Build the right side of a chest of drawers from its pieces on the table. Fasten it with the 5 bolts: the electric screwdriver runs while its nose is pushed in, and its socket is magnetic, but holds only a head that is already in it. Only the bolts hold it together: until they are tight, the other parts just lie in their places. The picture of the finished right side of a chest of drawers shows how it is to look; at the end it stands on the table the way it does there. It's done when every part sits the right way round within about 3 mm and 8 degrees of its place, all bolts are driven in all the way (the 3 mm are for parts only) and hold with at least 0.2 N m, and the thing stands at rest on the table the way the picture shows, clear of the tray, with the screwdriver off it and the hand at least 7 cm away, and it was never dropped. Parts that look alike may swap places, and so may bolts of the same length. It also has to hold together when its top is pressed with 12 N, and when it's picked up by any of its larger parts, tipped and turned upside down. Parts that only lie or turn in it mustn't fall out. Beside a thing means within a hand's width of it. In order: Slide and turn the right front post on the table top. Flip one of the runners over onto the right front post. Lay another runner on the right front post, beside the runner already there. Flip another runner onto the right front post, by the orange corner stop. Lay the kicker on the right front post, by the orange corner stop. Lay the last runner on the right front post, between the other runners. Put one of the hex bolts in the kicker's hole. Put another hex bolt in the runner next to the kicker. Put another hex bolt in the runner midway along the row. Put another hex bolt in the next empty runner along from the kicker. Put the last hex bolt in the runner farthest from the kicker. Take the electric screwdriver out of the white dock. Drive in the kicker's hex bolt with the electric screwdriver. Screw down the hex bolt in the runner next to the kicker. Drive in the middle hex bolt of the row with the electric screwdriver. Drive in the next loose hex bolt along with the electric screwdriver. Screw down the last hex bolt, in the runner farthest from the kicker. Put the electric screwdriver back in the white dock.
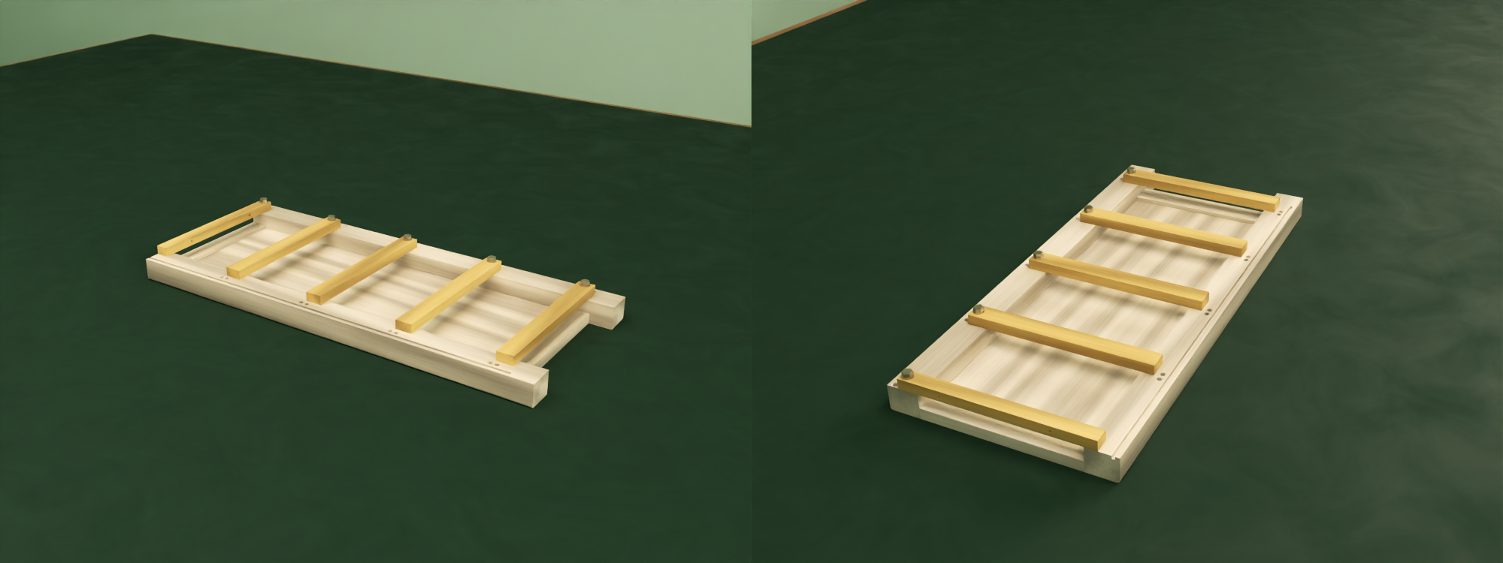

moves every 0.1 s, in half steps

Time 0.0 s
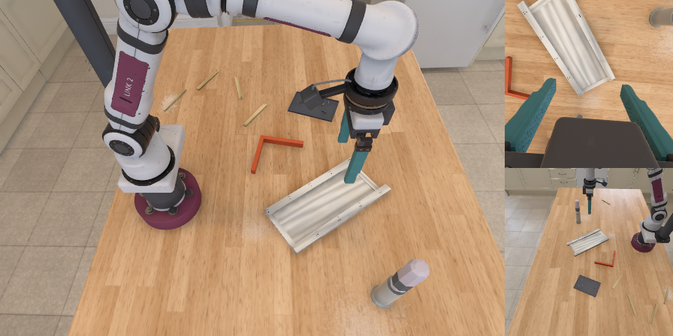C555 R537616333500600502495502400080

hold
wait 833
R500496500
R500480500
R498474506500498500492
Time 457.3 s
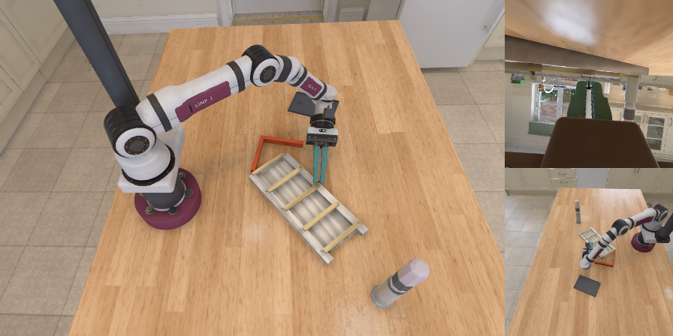C555 R534673356485533407599499484006

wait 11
R500502500
R500506500
R500510502
hold
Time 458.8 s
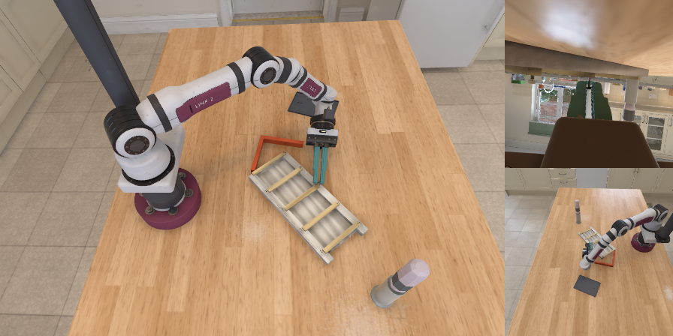C555 R534674356485533407599499483006

hold
hold
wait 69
R500502500
R500504498
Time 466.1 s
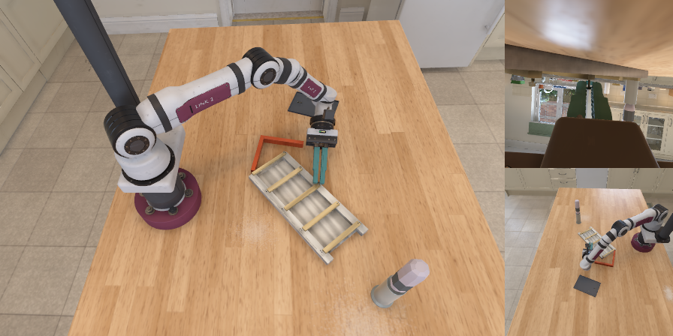C555 R534674356485533407599499484006

hold
hold
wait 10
R500500500500500500514
R500500500500500500508
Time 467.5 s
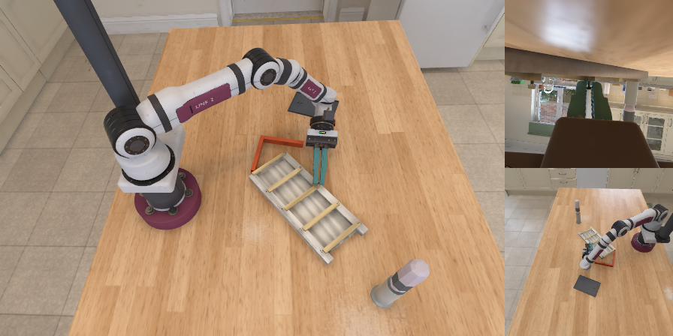C555 R534675356485533407599499484006

hold
hold
hold
hold
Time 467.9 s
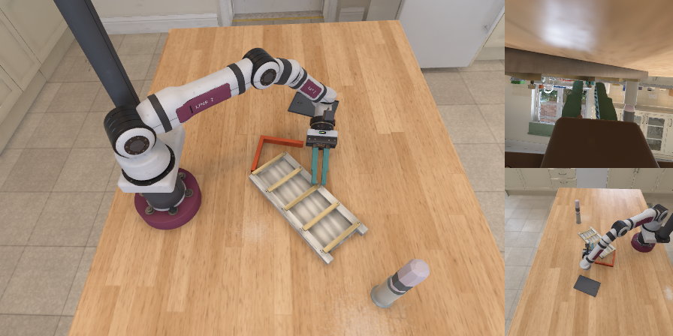C555 R534675356485533407599499484014

hold
hold
hold
hold
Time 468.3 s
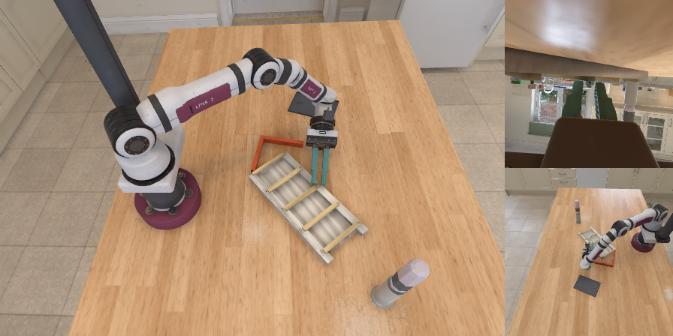C555 R534675356485533407599499484014

hold
hold
hold
hold
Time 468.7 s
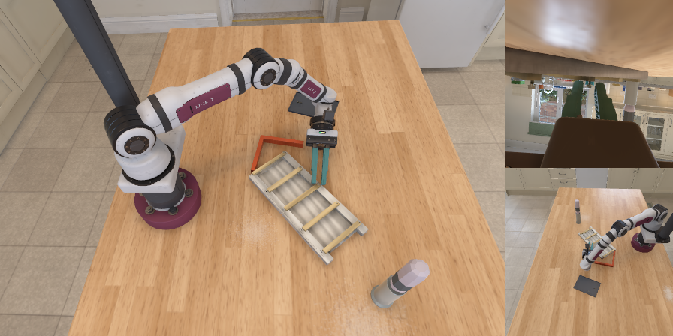C555 R534675356485533407599499484014

hold
hold
hold
hold
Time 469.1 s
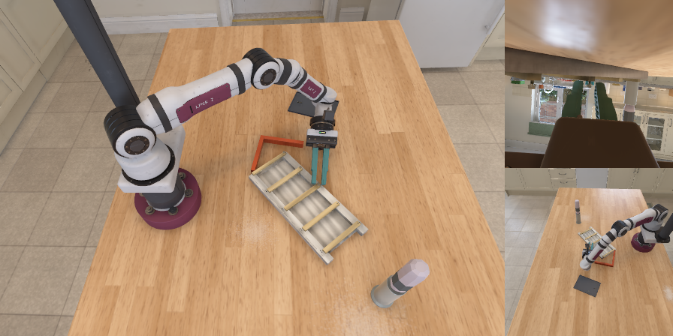C555 R534675356485533407599499484014

hold
hold
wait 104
R500494502
R500476502
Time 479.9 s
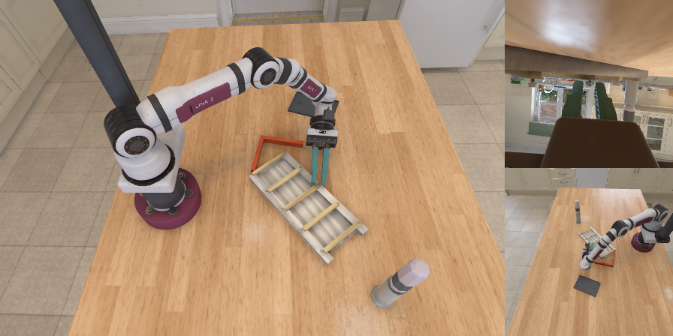C555 R534674356485533407599499484014

R500462512504500494500
R498464534510502480500
R498476556518504464500
R496486570524504456500
